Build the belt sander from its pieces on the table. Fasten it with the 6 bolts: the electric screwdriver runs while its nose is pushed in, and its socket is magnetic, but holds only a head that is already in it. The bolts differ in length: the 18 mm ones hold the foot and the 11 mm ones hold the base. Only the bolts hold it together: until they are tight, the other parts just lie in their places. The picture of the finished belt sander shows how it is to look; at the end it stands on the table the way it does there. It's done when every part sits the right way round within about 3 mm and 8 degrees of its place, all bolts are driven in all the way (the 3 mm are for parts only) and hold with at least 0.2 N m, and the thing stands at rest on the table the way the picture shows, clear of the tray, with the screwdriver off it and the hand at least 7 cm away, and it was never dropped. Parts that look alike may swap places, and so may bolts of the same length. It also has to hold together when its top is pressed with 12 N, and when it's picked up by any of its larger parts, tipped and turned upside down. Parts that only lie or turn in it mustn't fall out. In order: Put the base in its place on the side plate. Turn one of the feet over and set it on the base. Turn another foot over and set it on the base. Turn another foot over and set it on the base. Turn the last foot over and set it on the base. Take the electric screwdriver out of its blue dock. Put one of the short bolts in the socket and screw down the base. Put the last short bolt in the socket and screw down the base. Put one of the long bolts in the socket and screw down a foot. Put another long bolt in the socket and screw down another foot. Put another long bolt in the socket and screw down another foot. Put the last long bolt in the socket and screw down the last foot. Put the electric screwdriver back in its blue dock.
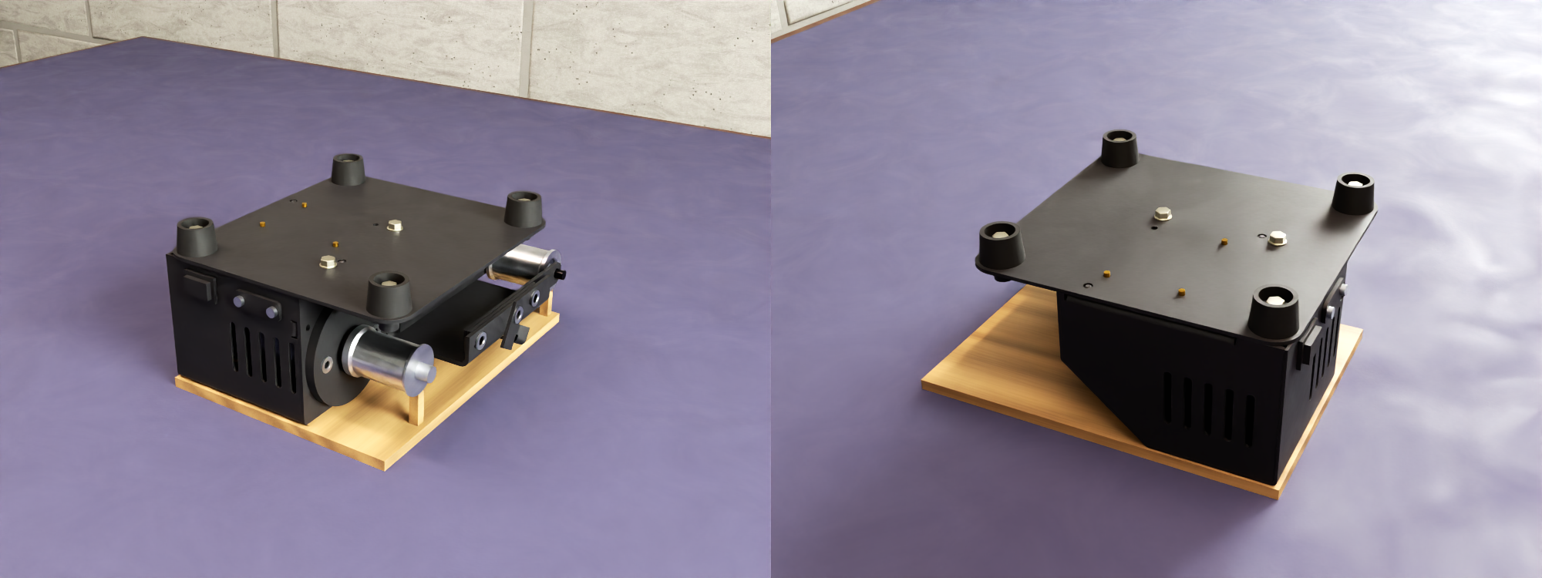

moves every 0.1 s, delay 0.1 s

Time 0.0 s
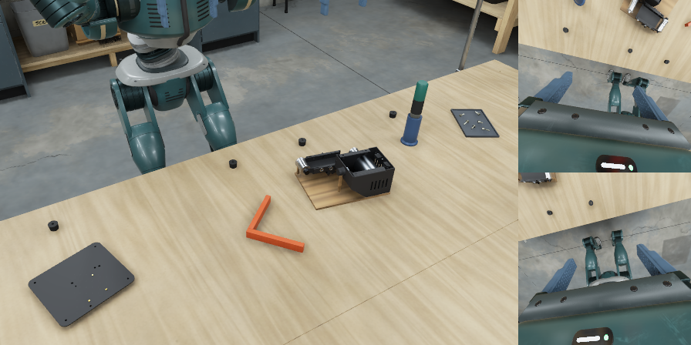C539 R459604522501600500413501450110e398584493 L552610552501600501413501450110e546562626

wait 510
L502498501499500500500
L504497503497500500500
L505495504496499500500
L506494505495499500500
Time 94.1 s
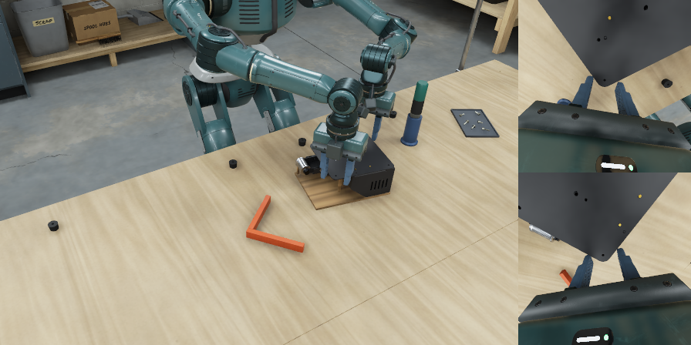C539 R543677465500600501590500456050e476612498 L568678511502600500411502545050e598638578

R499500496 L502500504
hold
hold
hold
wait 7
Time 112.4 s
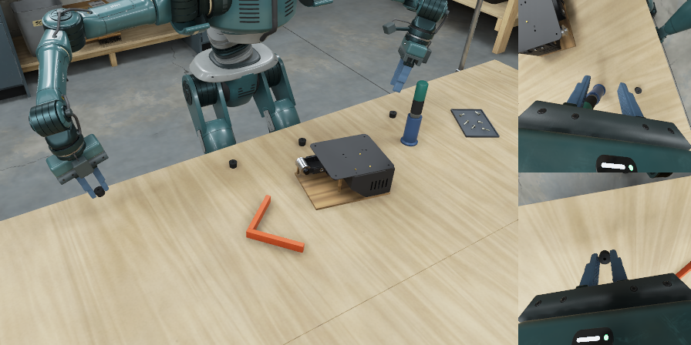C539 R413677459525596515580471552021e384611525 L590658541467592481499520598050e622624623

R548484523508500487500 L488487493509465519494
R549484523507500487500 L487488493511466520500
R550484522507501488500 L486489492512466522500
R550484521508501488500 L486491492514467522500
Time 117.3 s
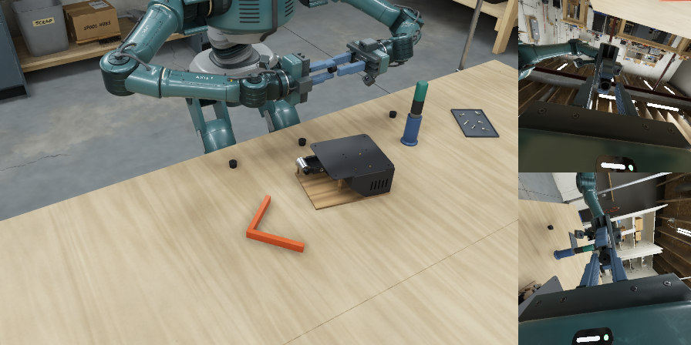C539 R543633516587500550500400500021e421626499 L543632517413501451549500413030e614645615

hold
hold
hold
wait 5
R500500499500500500520
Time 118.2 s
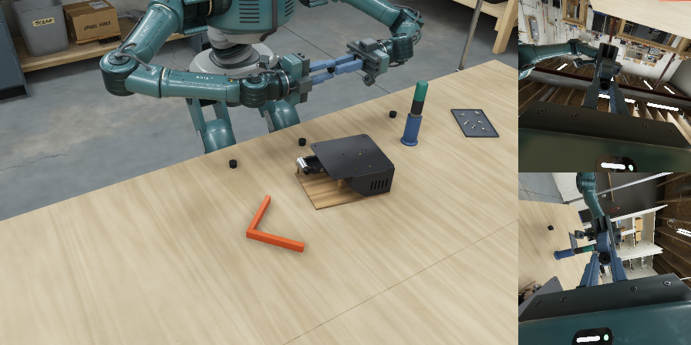C539 R543633516586500550500400500021e421626499 L543632516413501451549500413019e614645615

hold
hold
hold
hold
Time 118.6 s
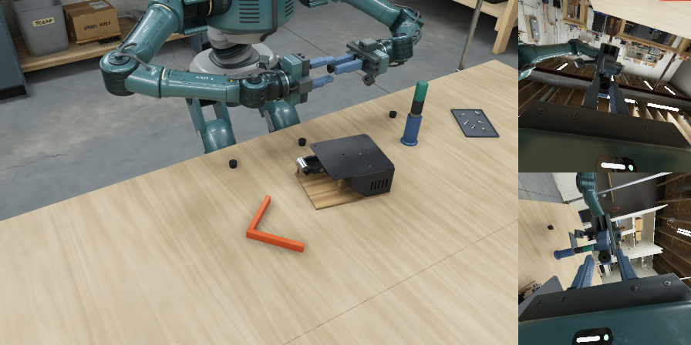C539 R543633516586500550500400500041e421626499 L543632517413501451549500413019e614645615

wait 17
L501500501
R497500499 L503500502
R493500496499500501500 L504501502500500498500
R489500493499500502500 L505502501500500496500
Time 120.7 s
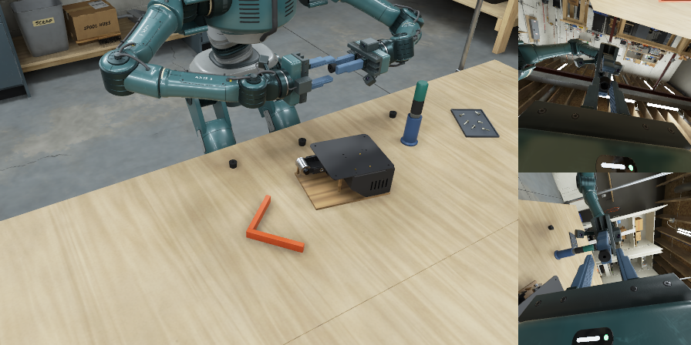C539 R541633515586501550501400500041e420625499 L544632517413502451549499413019e614644616

R483501489498500504500 L505505500500501492500
R476503486495500508500 L503510498499501487500
R470504483492500513500 L499513494499502481500
R467505482490500518500 L495516491499503476500
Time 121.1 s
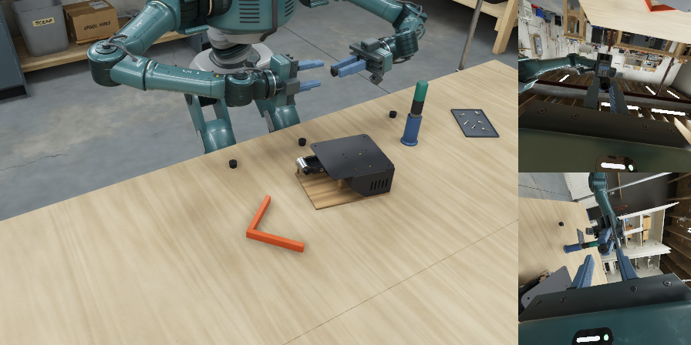C539 R532633509586514550512401507041e412618501 L545636516414518453546489412019e616639613

R465507480488500521500 L493518489499504473500
R462507478486500524500 L493520487499506471500
R461506477486500525500 L493520486500507471500
R461506476486500525500e492476507 L493519487501509471500
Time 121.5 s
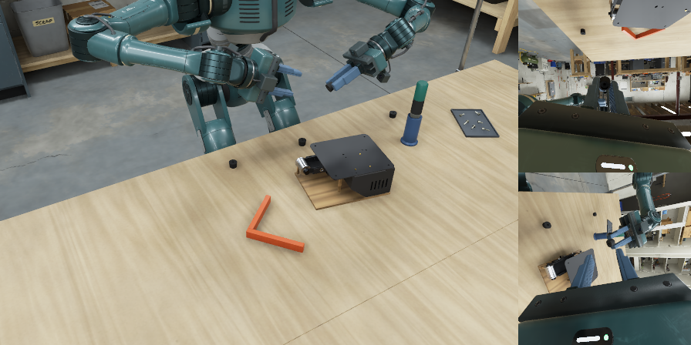C539 R515636500575551543544414525041e405606505 L541644511425551459530471409019e616628601

R460507476485499526500 L493518488501510471500e489471462
R460506476485499526500 L493518487502511472500
R459505475485500526500 L494518488503512473500
R458505475485500526500 L494518489504513473500
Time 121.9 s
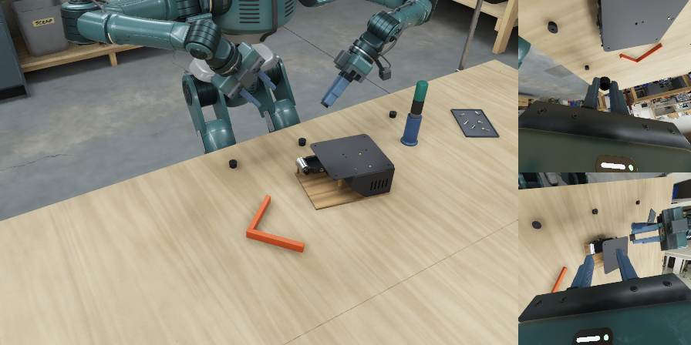C539 R498638490549583528572444541041e403598507 L538653505447580472501467406019e609617584

R458504476486499525500 L494518489504514474500
R459503476486499525500 L494518488506515475500
R463501477487499523500e505487500 L494517488507515476500
R469500481489499519500 L494516489508515478500
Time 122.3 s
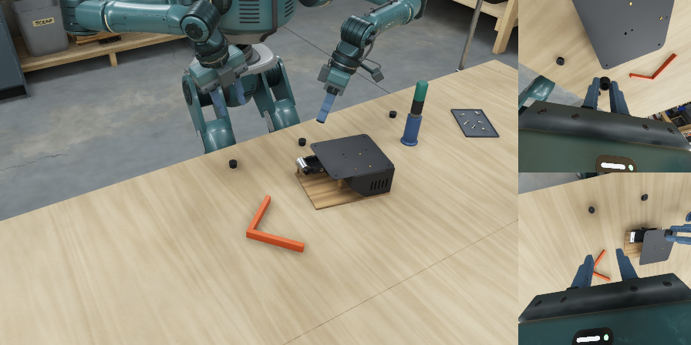C539 R480639480516598509586482548041e404593508 L536661500476596488469481407019e595610568

R476500486492499515500 L496515490507513481500
R484501491495500510500 L497514492506511485500e468493480
R491501495497500506500e501497500 L498512495504508490500
L498509498502504494500e485500493
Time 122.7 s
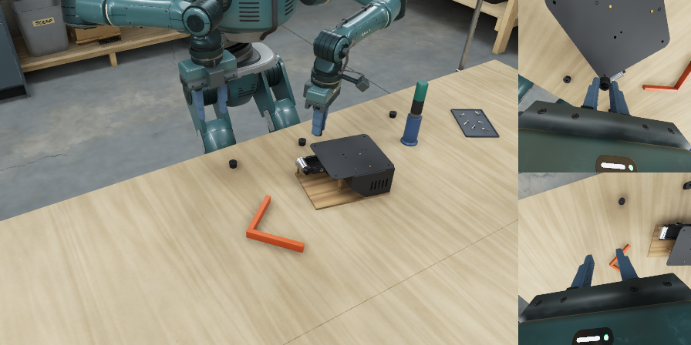C539 R473639475500600501587500549041e405590508 L534667497498600499451499413019e580607559

Re501504500 L499506499501502497500
L499500499
L499500500
hold
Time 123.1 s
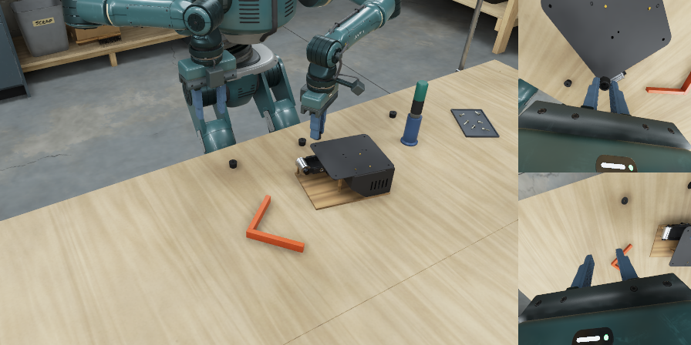C539 R473639475499600501587501549041e405591508 L534668497501600500450501414019e578606558

hold
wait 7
L500501500
L500502500
L499504500
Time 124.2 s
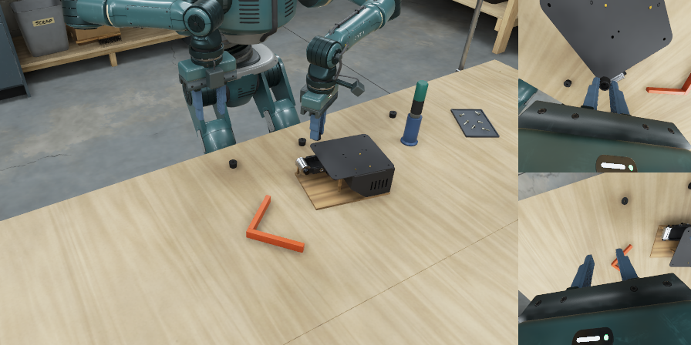C539 R473639475499600501587501549041e405591508 L534669497501600500450501414019e578606558

L499506501
L499507502
L500508502
L500508501
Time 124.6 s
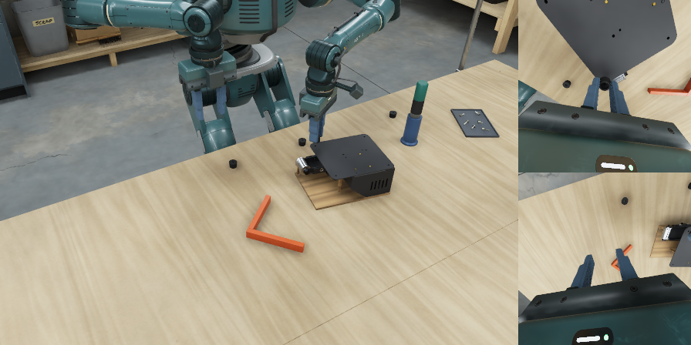C539 R473639475499600501587501549041e405591508 L534671497501600500450501414019e579608558

L500507500
L499505500
L499503500
L500501500500500500517
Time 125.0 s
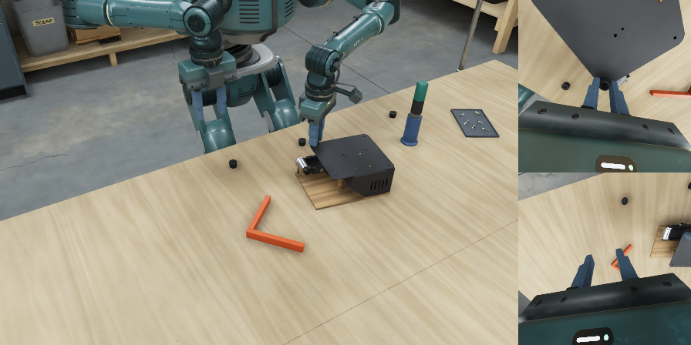C539 R473639475499600501587501549041e405591508 L534674497501600500450501414019e579609558

hold
L500500500
hold
hold
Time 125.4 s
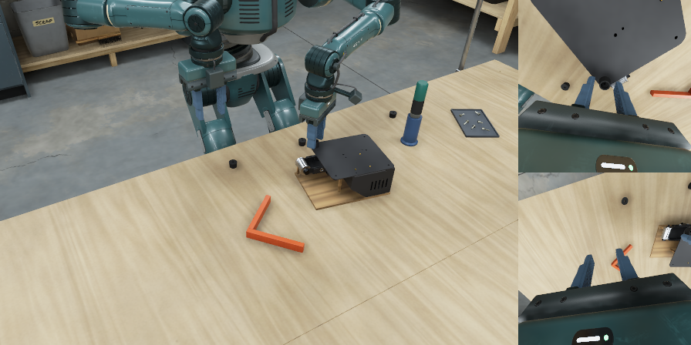C539 R473639475499600501587501549041e405591508 L534674497501600500450501414036e579609558

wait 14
L500499500
L500497500
L500494500
L500491501
L499489504
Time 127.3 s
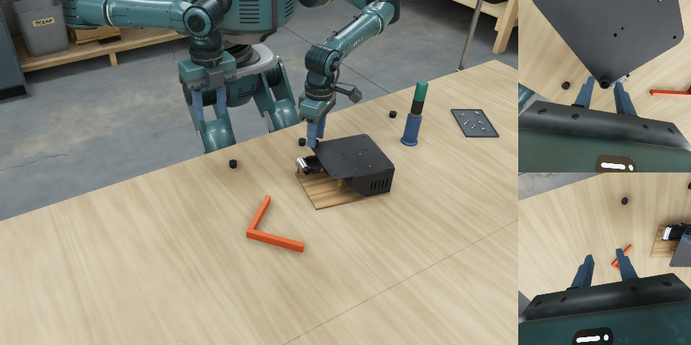C539 R473639475499600501587501549041e405591508 L534672498501600500450501414036e579608558

L499488510
L498491519
L496497528
L494504534501500500500
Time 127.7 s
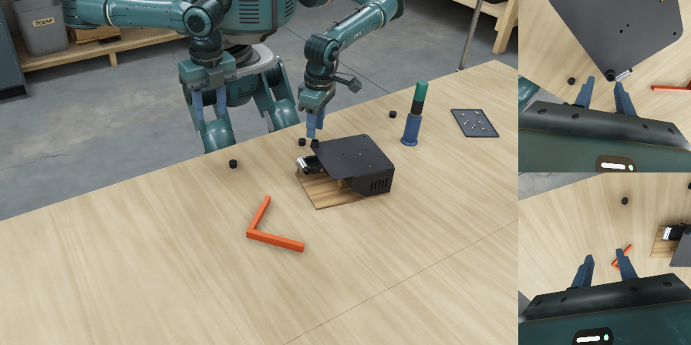C539 R473639475499600501587501549041e405591508 L533668504501600500450501414036e584606561

L494512538
L495520539501500500508
L495526536
L495528529
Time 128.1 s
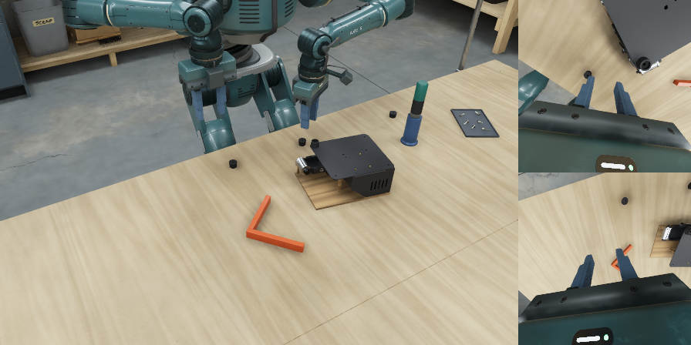C539 R473639475499600501587500549041e405591508 L530674520501600500450501414044e591609565

L496528520
L498524513
L500516508
L500510504
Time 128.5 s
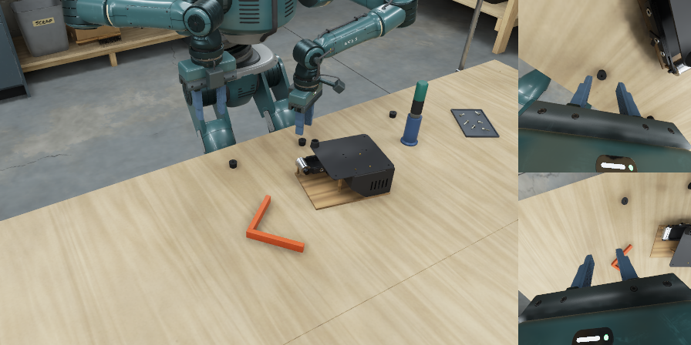C539 R473639475499600501587501549041e405591508 L529685528501600501450501414044e592615566

hold
hold
hold
hold
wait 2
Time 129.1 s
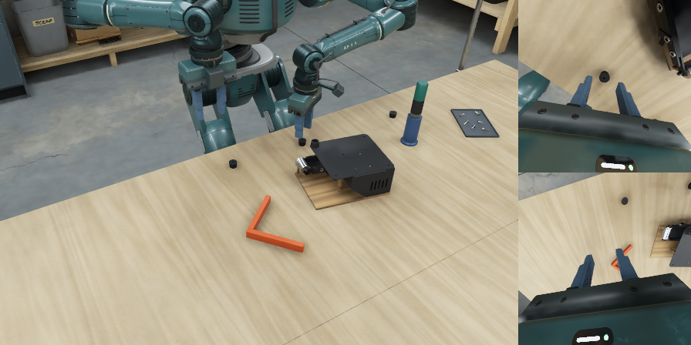C539 R473639475499600501587501549041e405591508 L529687528501600501450501414044e592615566

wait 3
L500503500
L500506500500500501500
L500510501
L501513501e499503500
L500514500
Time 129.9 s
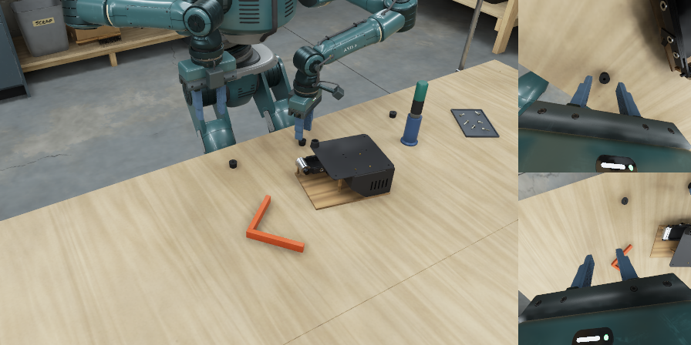C539 R473639475499600501587501549041e405591508 L529690529500600501450501414044e592617566

L500513500
L500510501
L500505500
L500502500
